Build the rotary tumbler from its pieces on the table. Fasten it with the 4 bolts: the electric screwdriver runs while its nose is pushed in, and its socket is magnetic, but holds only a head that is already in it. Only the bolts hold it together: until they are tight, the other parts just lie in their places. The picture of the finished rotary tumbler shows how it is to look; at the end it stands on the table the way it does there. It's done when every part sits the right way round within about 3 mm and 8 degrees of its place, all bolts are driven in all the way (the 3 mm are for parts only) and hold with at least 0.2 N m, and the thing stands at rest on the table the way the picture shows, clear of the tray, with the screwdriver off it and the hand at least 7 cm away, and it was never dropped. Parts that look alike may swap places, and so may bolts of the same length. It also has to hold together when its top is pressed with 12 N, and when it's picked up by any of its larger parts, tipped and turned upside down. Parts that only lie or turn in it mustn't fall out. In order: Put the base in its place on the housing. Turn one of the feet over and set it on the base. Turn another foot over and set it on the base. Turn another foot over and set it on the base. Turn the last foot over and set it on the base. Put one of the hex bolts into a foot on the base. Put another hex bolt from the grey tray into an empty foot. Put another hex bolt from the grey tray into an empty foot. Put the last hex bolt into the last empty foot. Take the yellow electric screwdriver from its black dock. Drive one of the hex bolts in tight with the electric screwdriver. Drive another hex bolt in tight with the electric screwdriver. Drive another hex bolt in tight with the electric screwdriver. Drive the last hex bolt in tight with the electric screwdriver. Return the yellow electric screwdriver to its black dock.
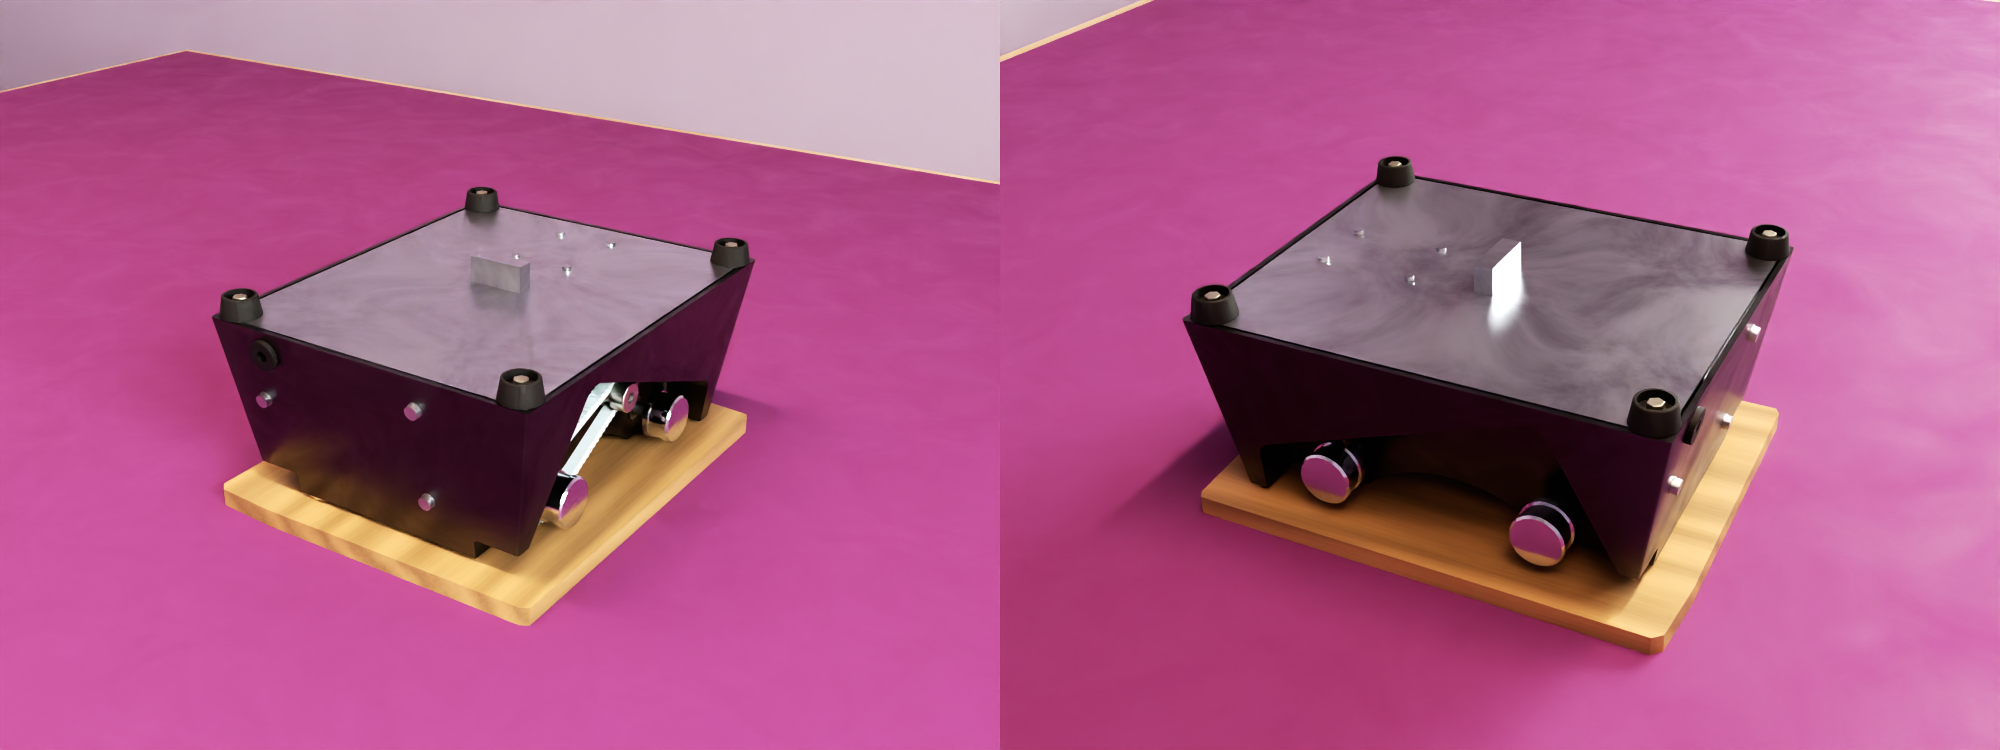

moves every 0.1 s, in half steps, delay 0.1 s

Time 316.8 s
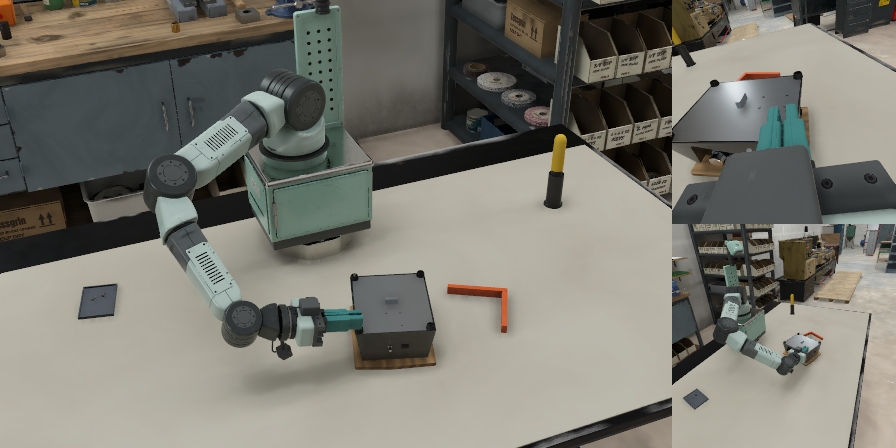C533 R501768585596516522522500402006e407716631

hold
R502504501
hold
R500502500
hold
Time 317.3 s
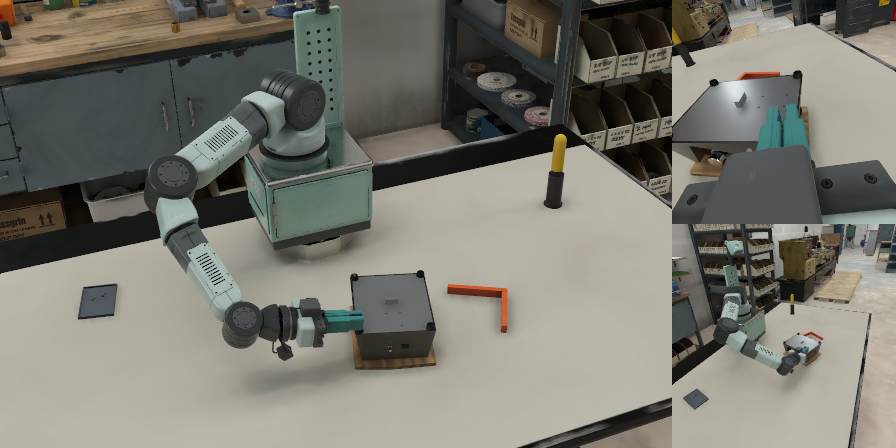C533 R501768585596516522522500402006e407717631

hold
R499502502
R500502500
R500502500
R501502498
hold
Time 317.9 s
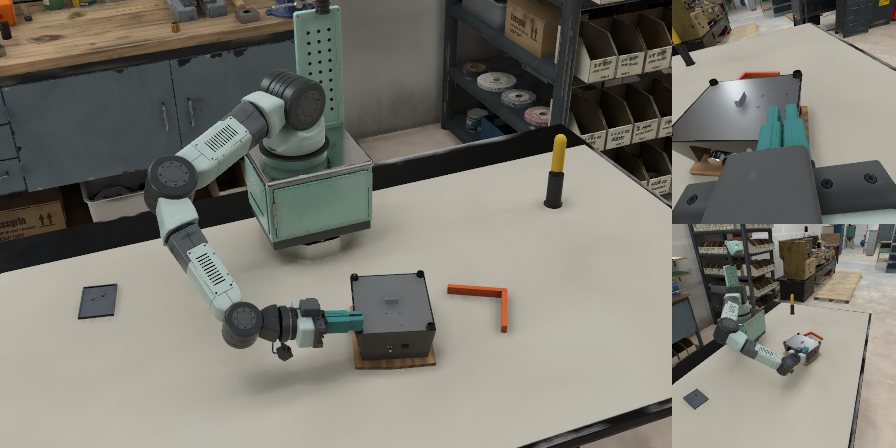C533 R501769585596516522522500402006e407717631

R500504500
hold
hold
R500502500
hold
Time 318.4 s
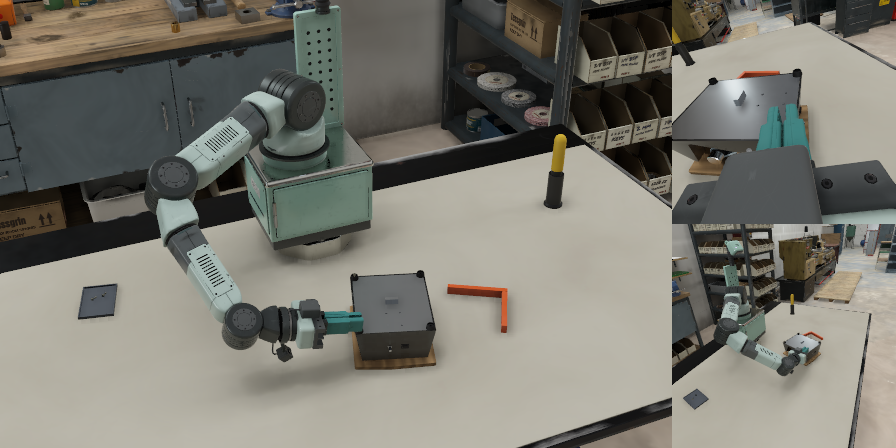C533 R501769585596516522522500402006e407717631

hold
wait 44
R500500500
R500498500
R502498501
R503498502
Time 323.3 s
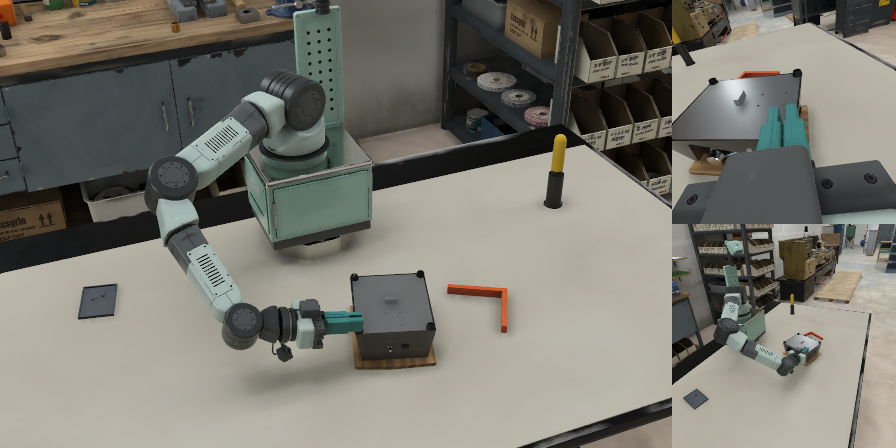C533 R501769585596516522522500402006e407717631

hold
R503500499
hold
hold
hold
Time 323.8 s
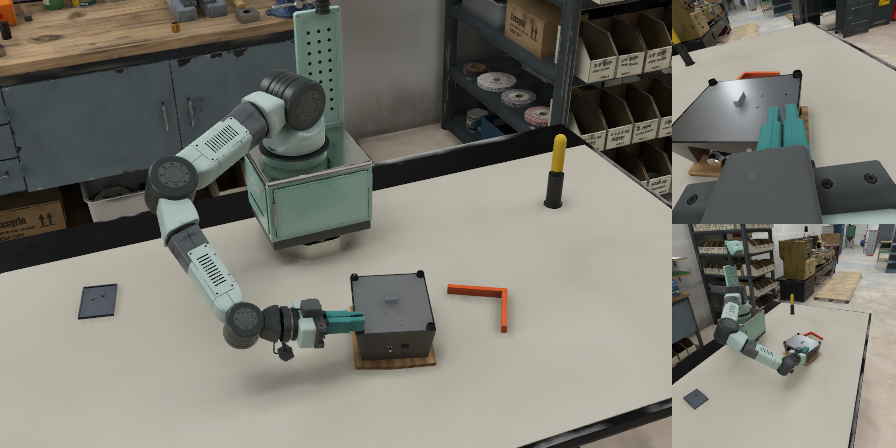C533 R502769585596516522522500402006e407717631

hold
hold
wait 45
R498502499
hold
R500502500
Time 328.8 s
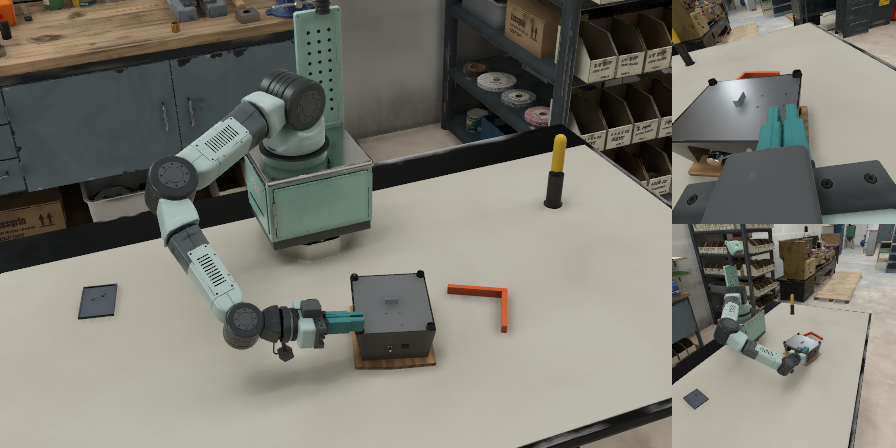C533 R502769585596516522522500402006e407717631

R502502501
hold
R500502500
hold
R498502499
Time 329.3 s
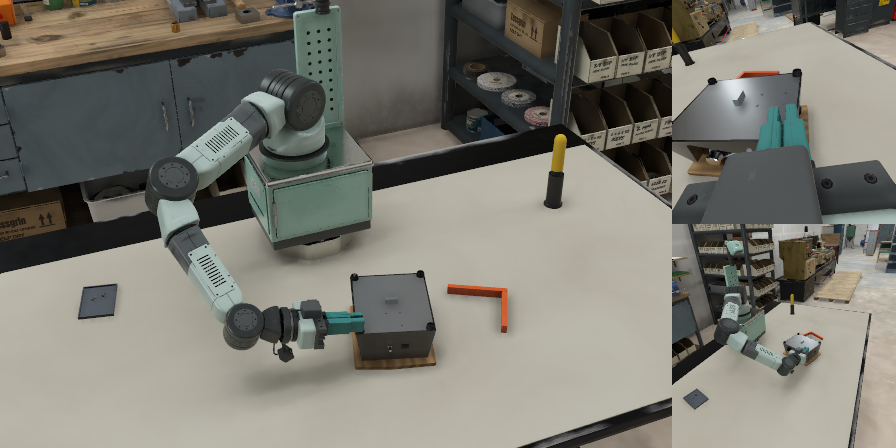C533 R502770585596516522522500402006e408717631

R498502499
R500504500
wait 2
R501502498
hold
R500502500
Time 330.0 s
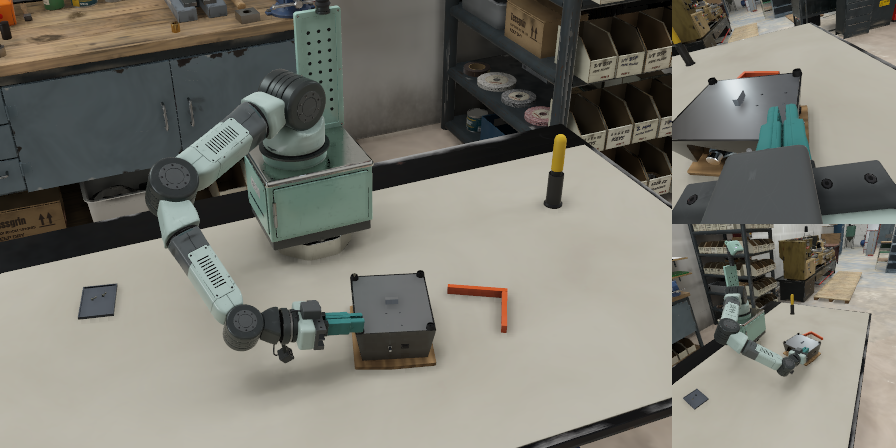C533 R502770585596515522522500402006e408718630

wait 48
R500502500500500500506
hold
hold
hold
hold
